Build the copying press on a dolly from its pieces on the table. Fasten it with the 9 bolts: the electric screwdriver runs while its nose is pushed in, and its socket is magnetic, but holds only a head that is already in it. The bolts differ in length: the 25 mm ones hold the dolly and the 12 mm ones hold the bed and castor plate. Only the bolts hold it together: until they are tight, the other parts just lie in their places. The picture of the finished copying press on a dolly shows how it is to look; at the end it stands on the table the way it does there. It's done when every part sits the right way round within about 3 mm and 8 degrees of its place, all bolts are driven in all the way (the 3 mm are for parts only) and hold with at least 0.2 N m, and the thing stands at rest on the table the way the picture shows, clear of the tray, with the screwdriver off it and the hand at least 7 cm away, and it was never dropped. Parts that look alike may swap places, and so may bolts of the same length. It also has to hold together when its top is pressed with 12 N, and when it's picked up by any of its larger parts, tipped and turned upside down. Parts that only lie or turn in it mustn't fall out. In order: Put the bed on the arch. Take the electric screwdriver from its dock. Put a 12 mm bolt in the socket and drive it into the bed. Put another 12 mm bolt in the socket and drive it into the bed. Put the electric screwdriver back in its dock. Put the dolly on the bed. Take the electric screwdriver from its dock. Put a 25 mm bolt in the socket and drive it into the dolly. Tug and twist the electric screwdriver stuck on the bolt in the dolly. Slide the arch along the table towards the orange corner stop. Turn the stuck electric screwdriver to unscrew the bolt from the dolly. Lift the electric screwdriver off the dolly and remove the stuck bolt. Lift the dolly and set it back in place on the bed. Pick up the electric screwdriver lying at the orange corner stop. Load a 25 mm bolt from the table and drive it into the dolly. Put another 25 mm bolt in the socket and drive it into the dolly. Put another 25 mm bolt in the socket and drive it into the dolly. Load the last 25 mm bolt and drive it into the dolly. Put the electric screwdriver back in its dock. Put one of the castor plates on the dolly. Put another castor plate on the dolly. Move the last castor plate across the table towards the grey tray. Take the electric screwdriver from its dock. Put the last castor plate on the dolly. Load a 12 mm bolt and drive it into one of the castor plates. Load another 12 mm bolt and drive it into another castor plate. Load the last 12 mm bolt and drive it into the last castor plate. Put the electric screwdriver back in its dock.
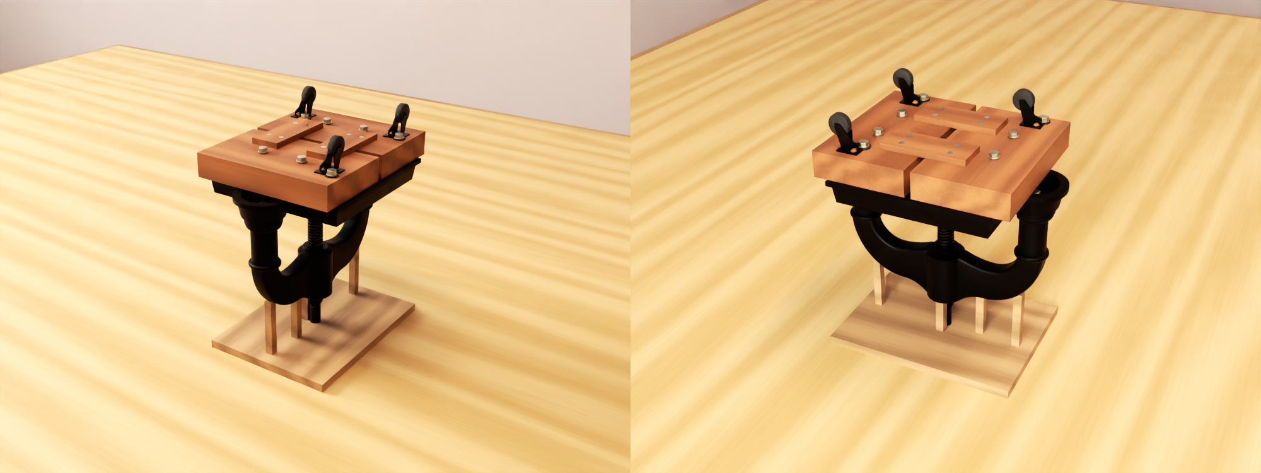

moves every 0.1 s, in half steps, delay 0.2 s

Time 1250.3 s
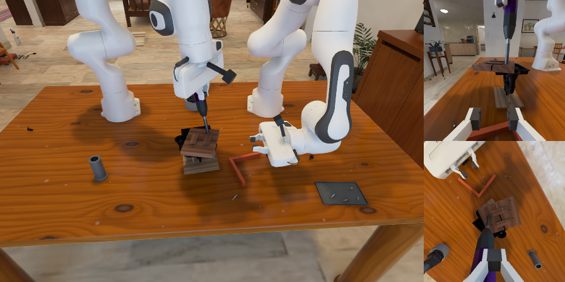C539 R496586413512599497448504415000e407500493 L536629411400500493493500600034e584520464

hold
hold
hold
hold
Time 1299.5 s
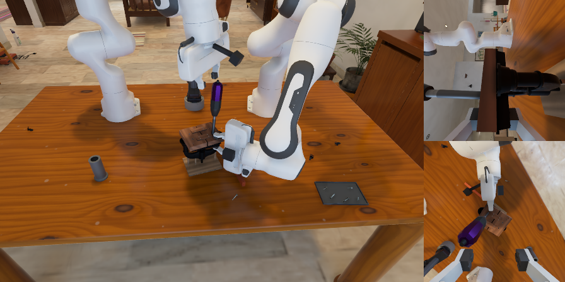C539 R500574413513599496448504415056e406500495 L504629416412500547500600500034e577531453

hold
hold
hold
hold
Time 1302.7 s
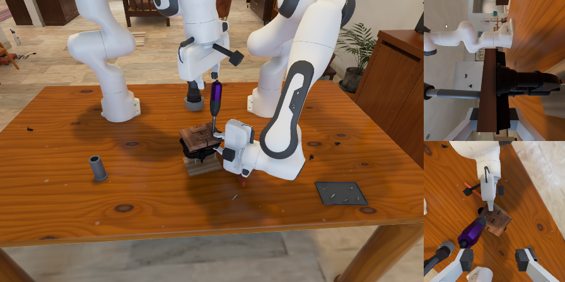C539 R500574413513599496448504415056e406500495 L504629416412500548500600500034e577531453

hold
hold
hold
hold
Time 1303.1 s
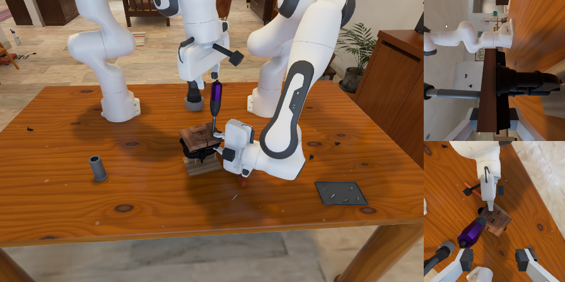C539 R500574413513599496448504415056e406500495 L504629416412500548500600500034e577531453

hold
hold
hold
hold
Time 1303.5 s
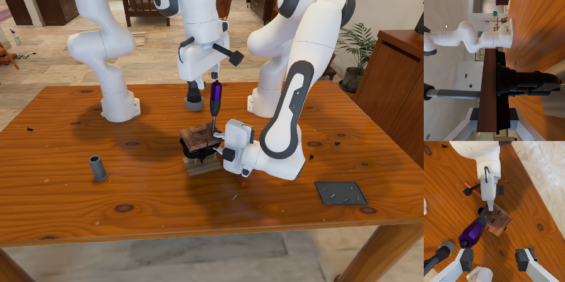C539 R500574413513599496448504415056e406500495 L504629416412500548500600500034e577531453

hold
hold
hold
hold
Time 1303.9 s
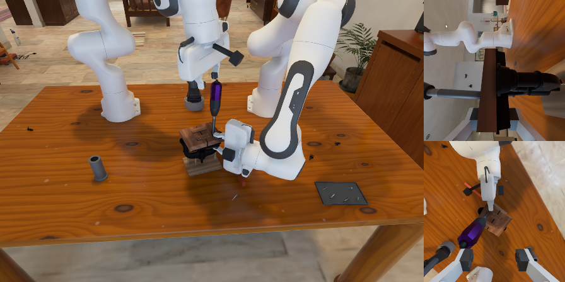C539 R500574413513599496448504415056e406500495 L504629416412500548500600500034e577531453

hold
hold
hold
hold
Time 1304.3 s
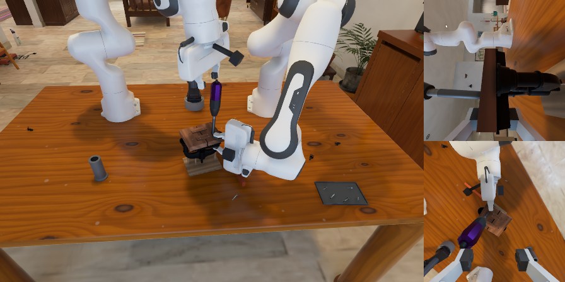C539 R500574413513599496448504415056e406500495 L504629416412500548500600500034e577531453

hold
hold
hold
hold
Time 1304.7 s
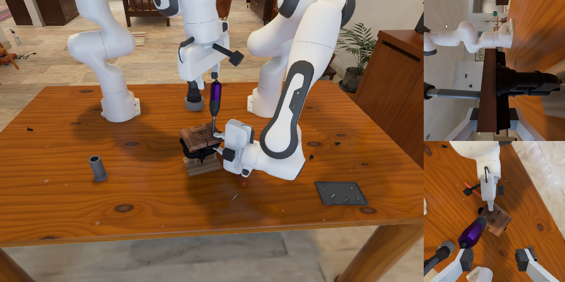C539 R500574413513599496448504415056e406500495 L504629416412500548500600500034e577531453

hold
hold
hold
hold
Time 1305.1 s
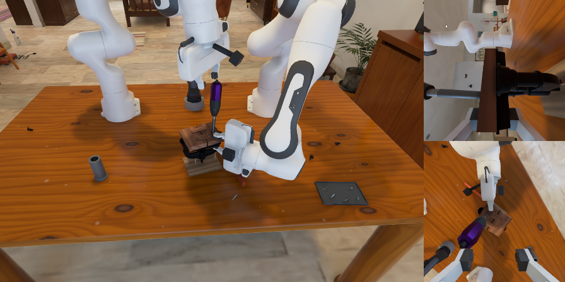C539 R500574413513599496448504415056e406500495 L504629416412500548500600500034e577531453

hold
hold
hold
hold
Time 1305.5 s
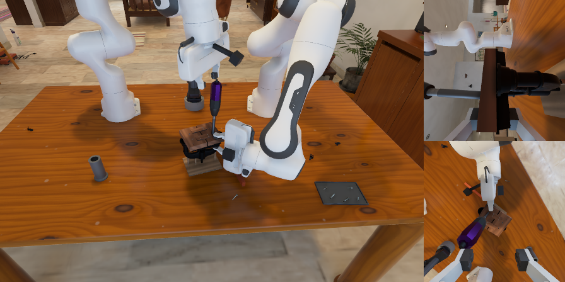C539 R500574413513599496448504415056e406500495 L504629416412500548500600500034e577531453

hold
hold
hold
hold
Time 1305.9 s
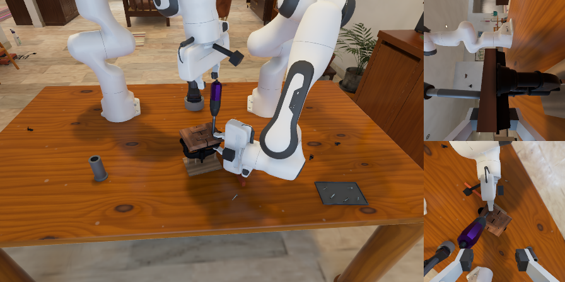C539 R500574413513599496448504415056e406500495 L504629416412500548500600500034e577531453

hold
hold
hold
hold
